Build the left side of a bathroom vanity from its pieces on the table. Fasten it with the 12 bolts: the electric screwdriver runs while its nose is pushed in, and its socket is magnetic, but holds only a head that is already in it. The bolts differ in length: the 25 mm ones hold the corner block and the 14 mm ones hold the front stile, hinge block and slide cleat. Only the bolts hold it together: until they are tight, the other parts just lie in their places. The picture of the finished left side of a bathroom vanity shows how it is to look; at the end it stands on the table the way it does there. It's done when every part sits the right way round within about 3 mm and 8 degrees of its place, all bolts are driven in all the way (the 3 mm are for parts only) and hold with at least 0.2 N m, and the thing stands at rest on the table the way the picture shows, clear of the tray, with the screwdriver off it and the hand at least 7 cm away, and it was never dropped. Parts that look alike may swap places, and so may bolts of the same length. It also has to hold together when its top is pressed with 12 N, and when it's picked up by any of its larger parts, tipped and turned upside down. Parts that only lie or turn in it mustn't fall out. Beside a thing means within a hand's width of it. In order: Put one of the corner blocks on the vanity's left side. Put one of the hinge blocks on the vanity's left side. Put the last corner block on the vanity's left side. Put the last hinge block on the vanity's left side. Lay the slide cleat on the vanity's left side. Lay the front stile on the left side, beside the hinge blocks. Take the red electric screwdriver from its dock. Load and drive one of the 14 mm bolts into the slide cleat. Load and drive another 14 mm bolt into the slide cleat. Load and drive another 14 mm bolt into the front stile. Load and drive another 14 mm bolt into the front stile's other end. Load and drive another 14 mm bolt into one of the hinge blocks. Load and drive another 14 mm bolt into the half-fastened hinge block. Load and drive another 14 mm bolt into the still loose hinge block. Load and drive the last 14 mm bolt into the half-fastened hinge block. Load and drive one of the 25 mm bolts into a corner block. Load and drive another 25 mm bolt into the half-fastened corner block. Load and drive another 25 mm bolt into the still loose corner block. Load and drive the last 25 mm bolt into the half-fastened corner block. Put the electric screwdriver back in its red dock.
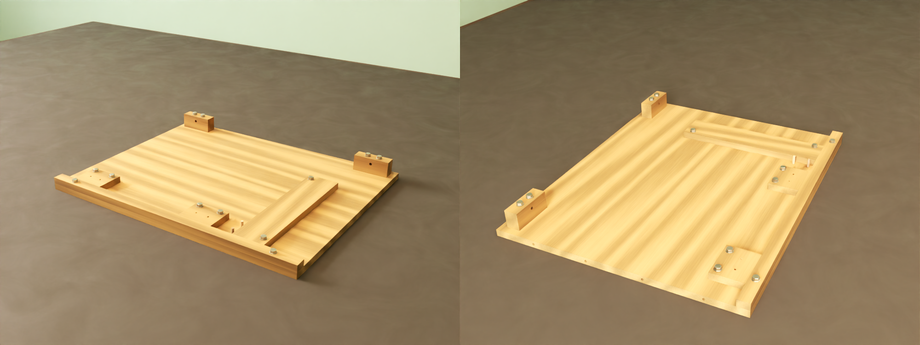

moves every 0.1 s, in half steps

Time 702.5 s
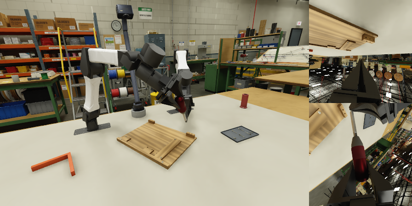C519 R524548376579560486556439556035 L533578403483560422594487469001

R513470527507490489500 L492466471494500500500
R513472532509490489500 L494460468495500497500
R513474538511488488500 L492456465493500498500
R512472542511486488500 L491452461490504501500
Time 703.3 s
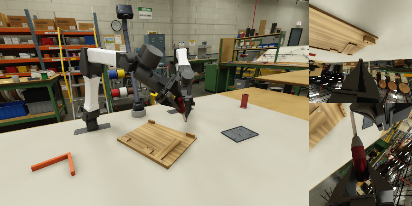C519 R523548376581558489552438559035 L533578403481570431593491465001

R514470548504468475500 L492456458482522515500
R511468547504468473500 L492456458482522516500
R511468547504468473500 L493458460482524516500
R511466545504468473500 L493458460484524516500
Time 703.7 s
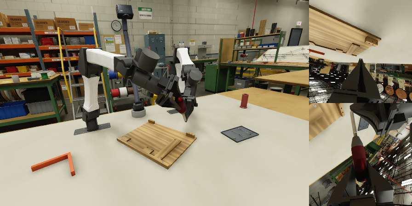C519 R524547376587549496539436566035 L533578403468570437589500455001

R510468543503468476500 L493460460484524516500
R510472541503468476500 L492462463484524516500
R509478539503466478500 L492466465484524516500
R508480537503468478500 L494470468486522515500
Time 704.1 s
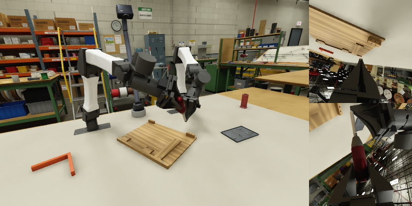C519 R524547376591541505525436573035 L532578403453569444582511444001

R508482537504470480500 L495470466488520515500
R506486536505476484500 L493470466490518508500
R505490534505480490500 L493468466492516501500
R504494530 L497468465492512496500
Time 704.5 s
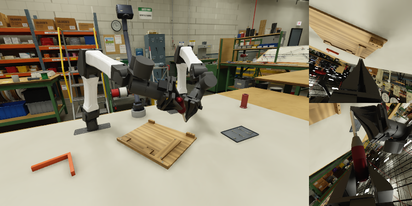C519 R524548377593534512513437576035 L532578403444569455575519437001

R504496526505486496500 L497468467494508494500
R503486516500490494500 L500478475496504493500
R504470507496494489500 L503490489498502494500
R506460498493496485500 L504500499501500497500
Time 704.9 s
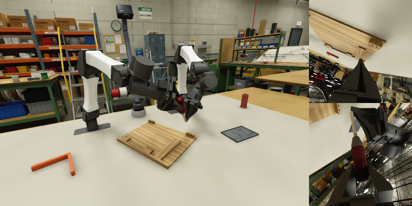C519 R524548376594533512512437577035 L532578403446574460574520436001

R508448493488496483500 L505508509506500498500
R508446493 L501510510508500497500
R509446495488496483500
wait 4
L503508509506500498514
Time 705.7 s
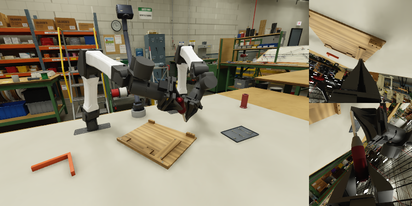C519 R524548376594533512512437577035 L533578403446574461574520436001

R508448497491496484500 L501504504504500499510
R507450502493496485500 L498502501502500499500
L500500500500500500500
hold
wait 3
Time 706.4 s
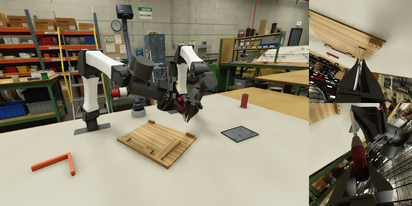C519 R524548376594533513512437577035 L532578403446574461574520436011

hold
hold
hold
hold
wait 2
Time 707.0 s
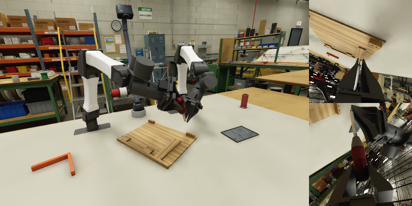C519 R524548376594533513512437577035 L532578403446574461574520436011

hold
hold
hold
hold
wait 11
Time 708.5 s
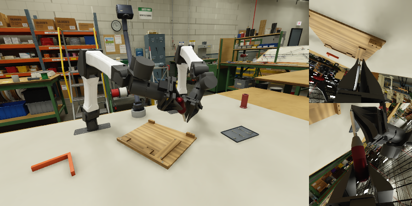C519 R524548376594533513512437577035 L532578403446574461574520436011

hold
hold
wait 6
L503498501
R504446501 L508494504
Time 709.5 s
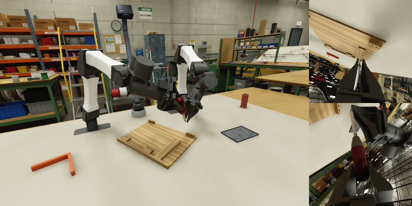C519 R524548376594533513512437577035 L533578403446574461574520436011

R502440499 L513490506500498500500
R499434504489498487500 L527488504504492499500
R494428513485504488500 L542490499511486494513
R477424525479512494500 L558494489518478492500
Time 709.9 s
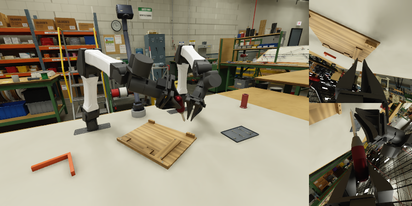C519 R522546377593535509515439578035 L538577404450578461579522442024

R457426542475518502500 L570504483527468491500
R437434559471524508500 L580514475532460489500
R422444562466528511500 L588522473536456488500
R409458556464530512500 L590528474535454486500
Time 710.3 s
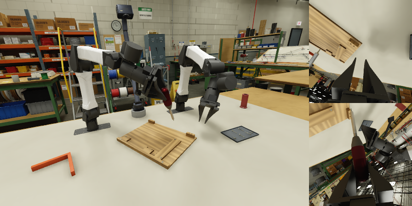C519 R509541387587548487536457583035 L554579399465588467592525469024

R403468543466530511500 L592534478537454484500
R399478534466528511500 L594536484537454484500
R401482527465526510500 L597540487537454484500
R401484520466524507500 L597540495535452484500
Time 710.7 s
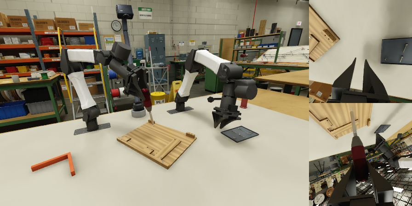C519 R490545393575556465554478581035 L569585396481596479598519499024

R404484515468522506500 L592540499534454482500
R412486508470520504500 L582536504530458484500
R425490504471516501500 L568530509525466485500
R451492499476512497500 L550524511520476489500
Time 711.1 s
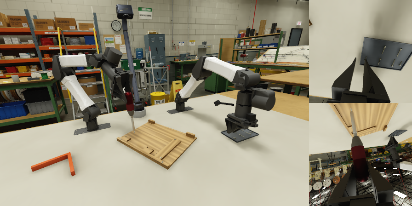C519 R470549397562558447565499576035 L585592396495600495596506528024

R475488496482510491500 L532516508513484494500
R497484492487506487500 L518510504
R508478491 L507506502504496499500
hold
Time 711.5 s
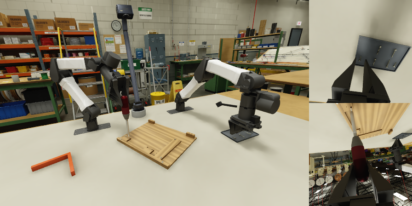C519 R464553397558558442568505573035 L588593397498600500594501534024

hold
R518464492
hold
hold
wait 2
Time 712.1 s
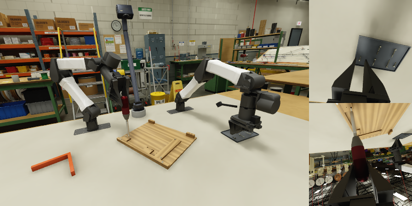C519 R464553397558558443567505574035 L589593397498600500594501535024

hold
hold
hold
hold
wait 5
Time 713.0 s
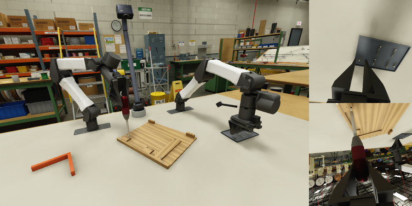C519 R464553397558558443567505574035 L589593397498600500594501535024

hold
hold
hold
hold
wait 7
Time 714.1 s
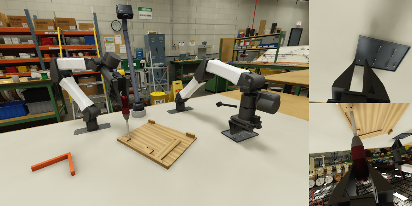C519 R464553397558558443567505574035 L589593397498600500594501535024

hold
hold
hold
hold
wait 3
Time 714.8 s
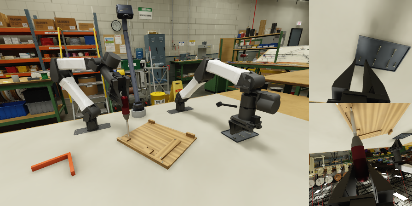C519 R464553397558558443567505574035 L589593397498600500594501535024

hold
hold
hold
hold
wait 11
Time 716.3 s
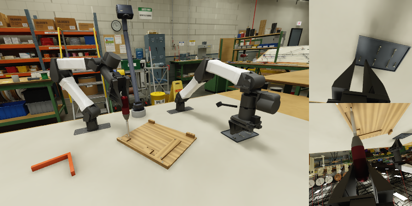C519 R464553397558558443567505574035 L589593397498600500594501535024

hold
hold
hold
hold
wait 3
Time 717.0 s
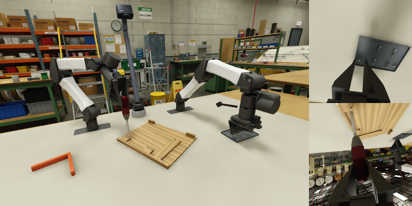C519 R464553397558558443567505574035 L589593397498600500594501535024

hold
hold
hold
hold
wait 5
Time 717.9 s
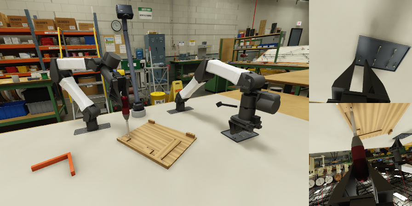C519 R464553397558558443567505574035 L589593397498600500594501535024

hold
hold
hold
hold
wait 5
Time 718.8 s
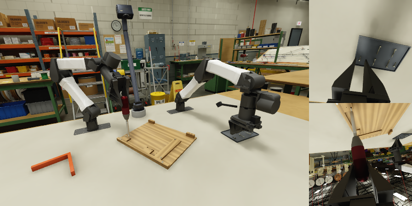C519 R464553397558558443567505574035 L589593397498600500594501535024

hold
hold
hold
hold
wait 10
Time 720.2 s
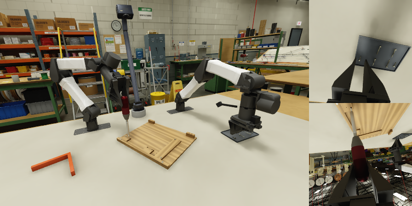C519 R464553397558558443567505574035 L589593397498600500594501535024

hold
hold
hold
hold
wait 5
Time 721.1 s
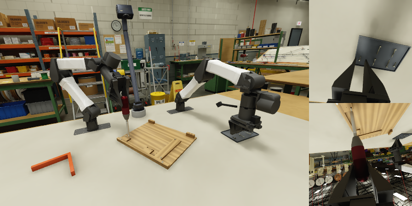C519 R464553397558558443567505574035 L589593397498600500594501535024

hold
hold
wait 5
L503504503502498499489
R518466490 L501506504500500500500
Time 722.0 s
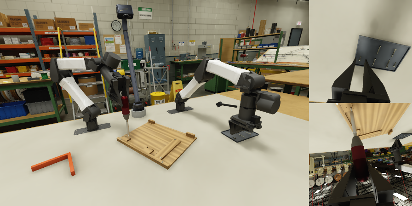C519 R464553397558558443567505574035 L589593397499600500594501535024

R517468488 L499512504498500501500
R517470488 L499516504498500501500
R518468490 L501512502
R518468490 L502504499
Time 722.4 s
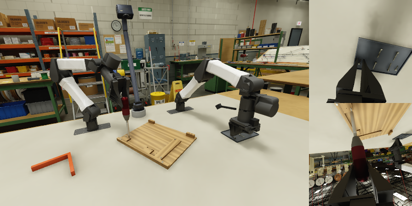C519 R464555397558558442568505573035 L589597398498600500594502535013

hold
R515468489
R515468489
R518470490
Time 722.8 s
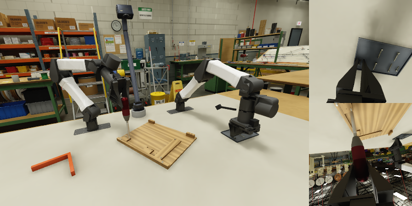C519 R464555397558557442568505573035 L589597398498600500594502535013

hold
R520468489
hold
hold
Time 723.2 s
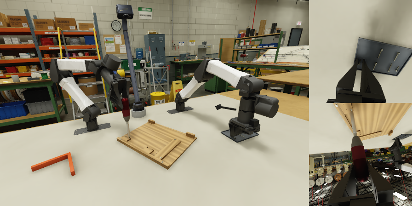C519 R465556397558557442568505573035 L589597398498600500594502535013

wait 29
R518466490
hold
hold
hold
hold
hold
hold
hold
hold
hold
hold
hold
hold
hold
hold
hold
hold
hold
hold
hold
hold
hold
hold
hold
hold
hold
hold
hold
hold
R517466488 L502494499497500499494
R516472486
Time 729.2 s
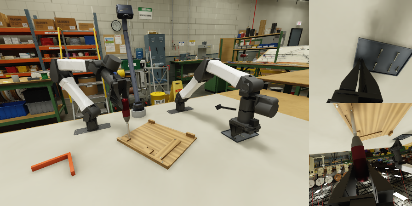C519 R465556397558557442568505573035 L588597398498600500594502535005

R516476486
R515474487493502485500 L502498499
R513478489494502489500 L502502499
R512482492495500491500 L504502499
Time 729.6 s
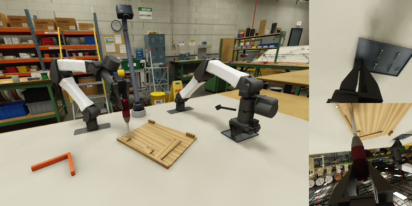C519 R465557397559557442568505574035 L589598398498600500594502535005

R506488494498500494500 L502502499
R503498497499500498500 L502500499
R496510501501500504500
R489522504505500509500
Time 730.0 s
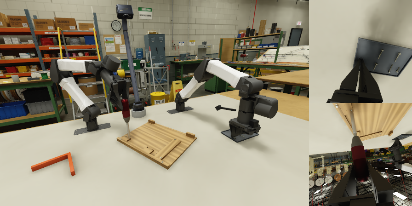C519 R465557397559557443567505574035 L589598398498600499594502535005

R479538507507500515500
R471552514511498521500
R462566519514498529500
R454580526518498534500
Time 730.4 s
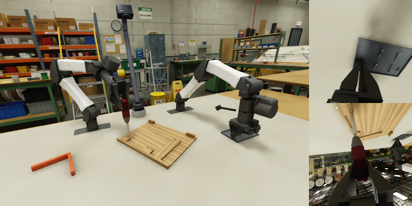C519 R464558397558558444567505574035 L589598398498600499594502535005

R448586528519498538500
R444588529520498540500
R442588530
hold
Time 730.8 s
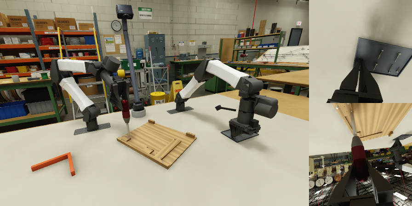C519 R464559397558558444567505574035 L589598398498600499594502535005

hold
R442588530
R441588530520498540500
hold
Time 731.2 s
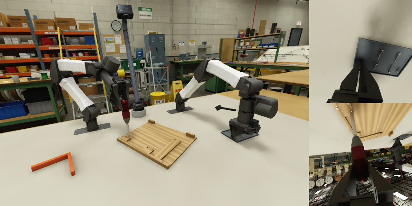C519 R464559397558559443567505574035 L589598398498600499594502535005

R443590532
hold
R441588532
hold
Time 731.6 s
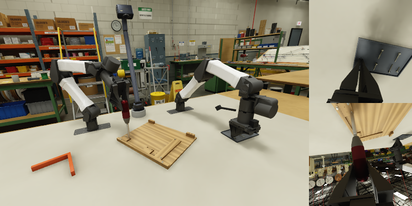C519 R464559397558558443567505574035 L589598398498600499594502535005

R441590532520498542500
R441592532
R439592533520496542500
hold
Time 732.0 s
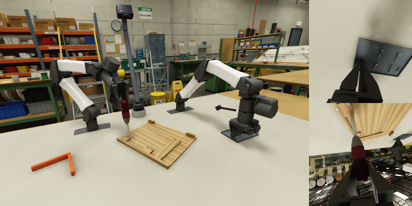C519 R464559397558558443568505573035 L589598398498600499594502535005

R440592535521496544500
R440594535
hold
R437594534
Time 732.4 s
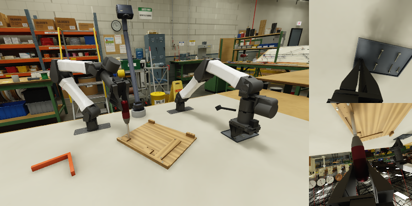C519 R464560397557559443568505573035 L589598398498600499594502535005

R438594535523496545500
R438596535
R437596538
R435596539
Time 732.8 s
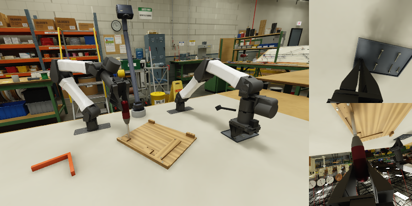C519 R464560397557559443568505573035 L589598398498600499594502535005

R434598537523496545500
R432600537
R433600539524494547500
R433600539
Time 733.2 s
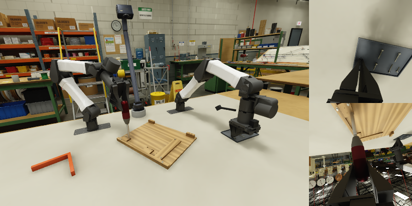C519 R464560397557559443568505573035 L589598398498600499594502535005

R431602540
R429604541525494549500
hold
R427606541
